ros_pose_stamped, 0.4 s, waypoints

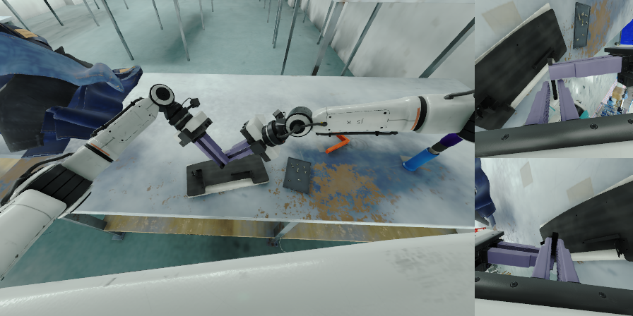R 476 -13 110, 19 69 -70, -41 -59 -69, 10. L 453 10 115, -41 -59 -69, -18 -69 70, 16. Base. Head -6 54. Camera 143 -8 554, 59 -6 -81, -10 -99 0
right_pose: {position: {x: 0.4760, y: -0.0130, z: 0.1100}, orientation: {x: -0.892, y: 0.232, z: -0.003, w: 0.388}}
right_gripper: {position: 0.0104}
left_pose: {position: {x: 0.4527, y: 0.0098, z: 0.1149}, orientation: {x: 0.905, y: -0.162, z: -0.163, w: 0.358}}
left_gripper: {position: 0.0162}
base: {forward: 0.0000, left: 0.0000, turn_left: 0.000}
head: {pan: -0.105, tilt: 0.942}

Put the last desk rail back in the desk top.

right_pose: {position: {x: 0.4760, y: -0.0131, z: 0.1100}, orientation: {x: -0.892, y: 0.232, z: -0.003, w: 0.388}}
right_gripper: {position: 0.0003}
left_pose: {position: {x: 0.4527, y: 0.0099, z: 0.1148}, orientation: {x: 0.905, y: -0.162, z: -0.163, w: 0.358}}
left_gripper: {position: 0.0002}
